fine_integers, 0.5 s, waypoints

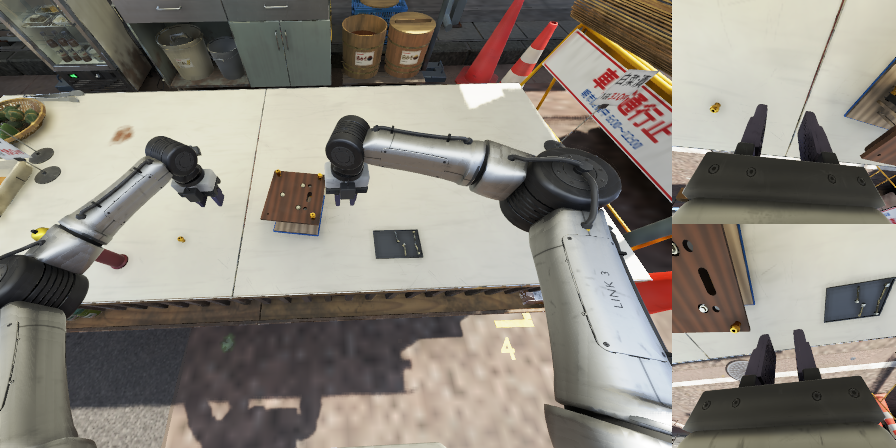R 542 -38 196, -3 1 -100, 1 -100 -1, 25. L 603 349 119, -1 -1 -100, 0 -100 1, 40. Base. Head -2 63. Camera 223 -3 673, 45 -2 -89, -4 -100 0
54177,-3826,19611,-31307,-110,430,2531,60259,34916,11864,31300,72,-176,4016,0,0,0,-417,10992

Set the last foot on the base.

54172,-3826,19631,-31316,-108,420,2531,53411,47967,5707,31459,63,-25,4016,0,-2,0,-417,10993
